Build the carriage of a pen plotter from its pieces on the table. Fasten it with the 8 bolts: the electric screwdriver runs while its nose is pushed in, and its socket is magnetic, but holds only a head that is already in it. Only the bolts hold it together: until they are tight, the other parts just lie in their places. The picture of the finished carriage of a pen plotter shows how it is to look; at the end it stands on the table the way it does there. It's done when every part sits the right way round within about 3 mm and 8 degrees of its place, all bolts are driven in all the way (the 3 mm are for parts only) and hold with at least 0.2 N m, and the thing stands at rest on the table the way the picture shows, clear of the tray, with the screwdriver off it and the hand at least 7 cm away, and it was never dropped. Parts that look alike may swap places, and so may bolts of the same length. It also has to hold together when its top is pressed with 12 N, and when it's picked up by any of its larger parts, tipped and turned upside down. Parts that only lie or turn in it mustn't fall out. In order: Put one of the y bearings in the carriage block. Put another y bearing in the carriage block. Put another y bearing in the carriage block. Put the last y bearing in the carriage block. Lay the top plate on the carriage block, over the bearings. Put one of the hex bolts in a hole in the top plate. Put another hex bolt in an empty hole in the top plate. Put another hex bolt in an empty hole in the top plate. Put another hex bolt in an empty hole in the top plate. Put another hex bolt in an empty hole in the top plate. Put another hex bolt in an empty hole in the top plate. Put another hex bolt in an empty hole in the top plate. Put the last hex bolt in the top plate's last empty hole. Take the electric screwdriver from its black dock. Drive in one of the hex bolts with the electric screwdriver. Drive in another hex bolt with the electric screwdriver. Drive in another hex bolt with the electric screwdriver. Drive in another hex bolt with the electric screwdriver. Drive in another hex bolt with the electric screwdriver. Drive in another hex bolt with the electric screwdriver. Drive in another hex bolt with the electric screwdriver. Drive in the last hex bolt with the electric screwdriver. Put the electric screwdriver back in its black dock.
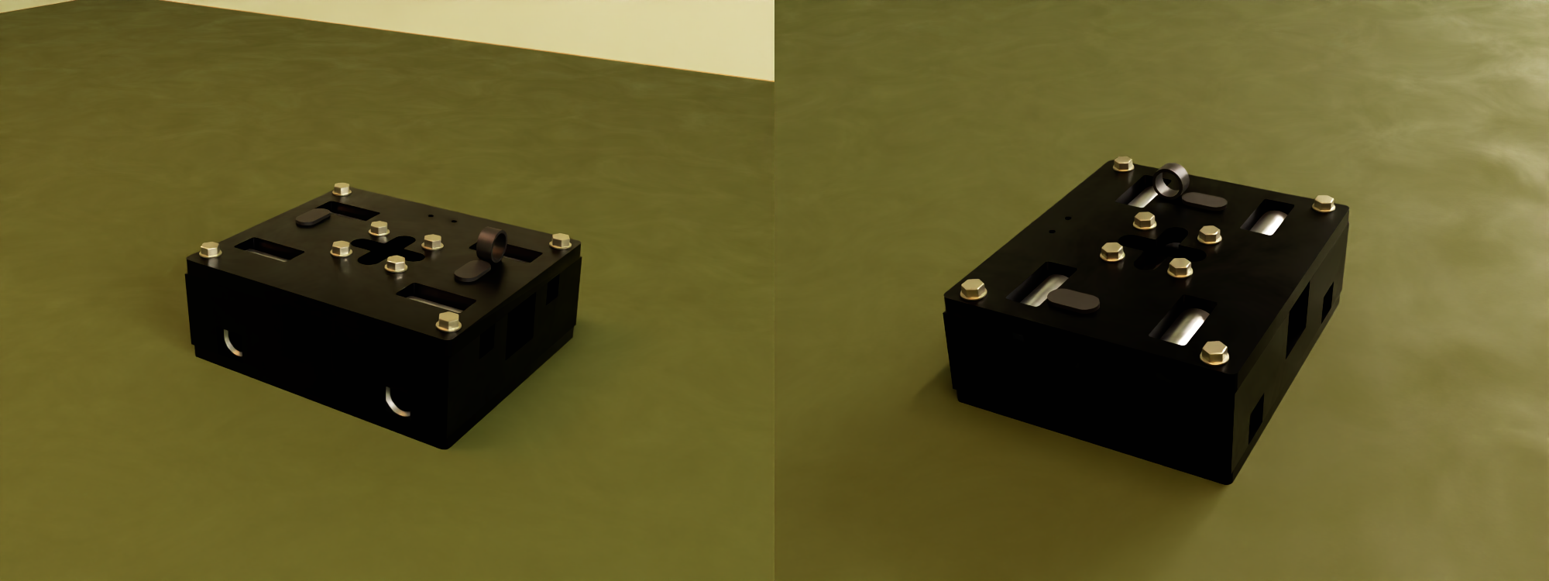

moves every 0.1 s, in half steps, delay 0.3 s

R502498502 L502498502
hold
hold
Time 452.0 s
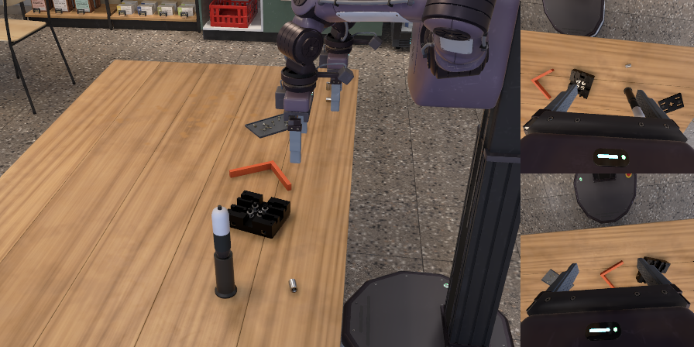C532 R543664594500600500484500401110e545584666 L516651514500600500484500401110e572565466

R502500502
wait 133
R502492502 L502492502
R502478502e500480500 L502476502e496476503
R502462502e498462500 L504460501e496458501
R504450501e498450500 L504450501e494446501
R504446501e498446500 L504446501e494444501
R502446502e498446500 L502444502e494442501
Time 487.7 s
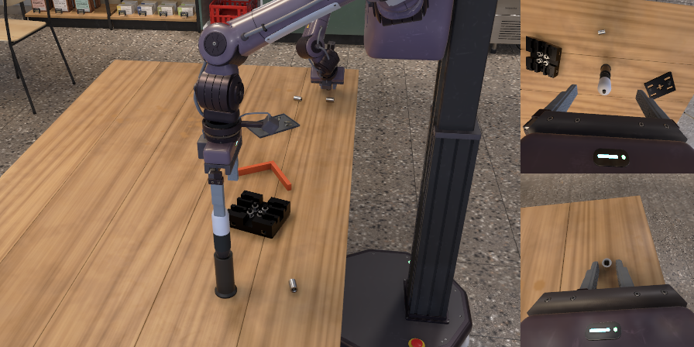C532 R553721742511571570599500485026e557608733 L481661485500600500484500401110e548557491

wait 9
R500498500
R502496500498500502500e513496506
R504494499490500502500e540484519
R504494501478500504500e571466534
R504494499465500507500e609450541
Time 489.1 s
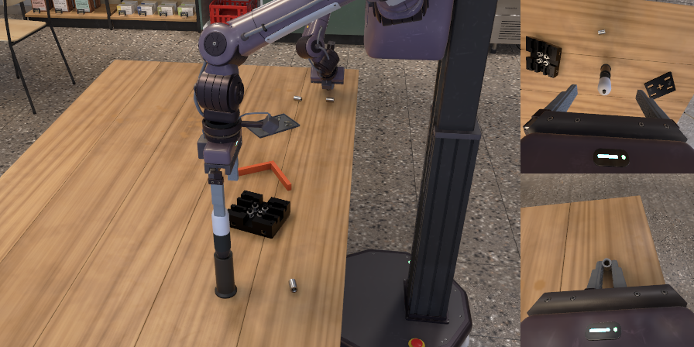C532 R553721742511571569599500485015e557608733 L481662485500600500484500401110e548557491

R503498495452500507500
R499500496443500510500
R498498498439500511500e620458502
R498498498437500512500e582468495
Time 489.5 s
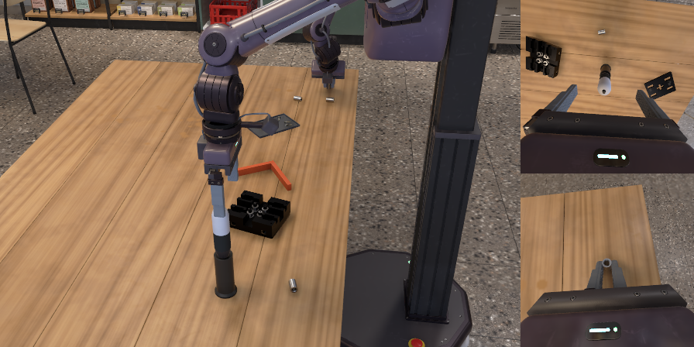C532 R553720741509584554599499484015e572601739 L480662485500600500484500401110e548558491

R497500496437500512500
R499500496437500512500
R503500495439500511500
R502500498439500509500
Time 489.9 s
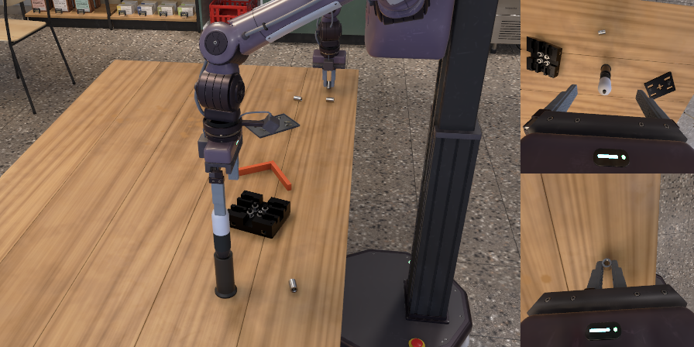C532 R553720741502599512599500484015e597592741 L481661485500600500484500401110e548557491

R500500498439500509500
R500500498441500509500e438534503
R500500500447500510500
R502500500457500508500
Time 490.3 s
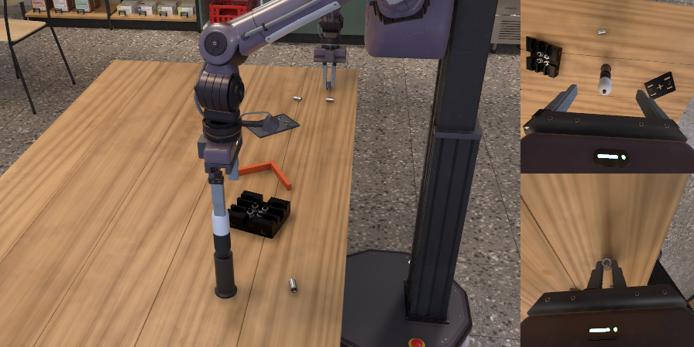C532 R553720740494594465599500484015e597592741 L481661485500600500484500401110e548557491

R504500497469500506500
R503504495482500503500
R504504497492500501500
R502502498
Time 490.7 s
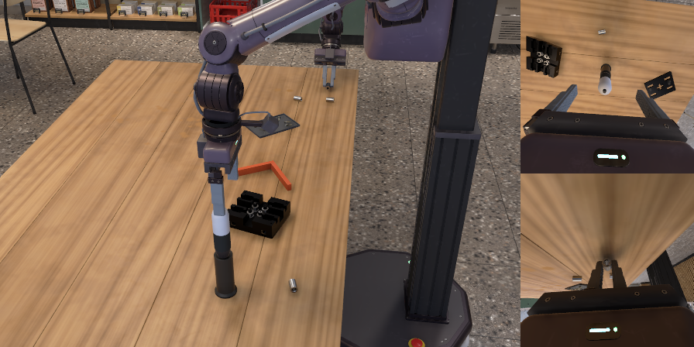C532 R553720741490574434599500485015e584600741 L480661486500600500484500401110e548558491

hold
hold
hold
hold
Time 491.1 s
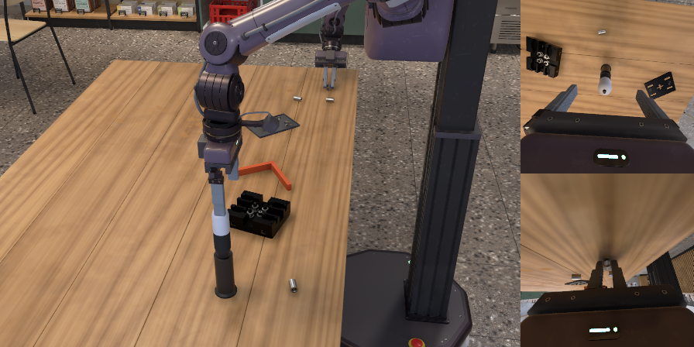C532 R553721740489570430599500485015e581604740 L481661485500600500484500401110e548558491

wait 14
R502498500500500500514
R502498500500500500511
hold
hold
hold
hold
hold
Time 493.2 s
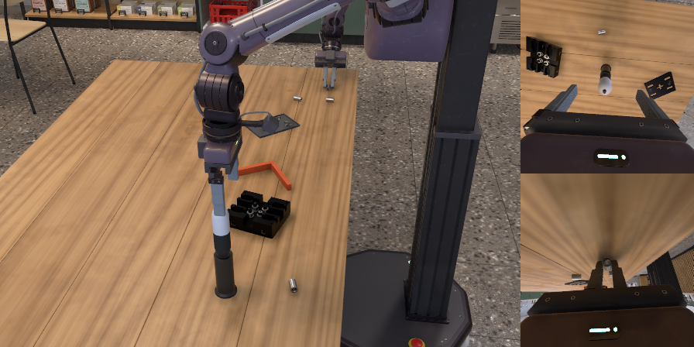C532 R553721740489570430599500485022e581604740 L481661485500600500484500401110e548558491

R500496500
R500492502500500500503
R501484504502500502500
R501476506503500504505
R498472502508494511500e527478505
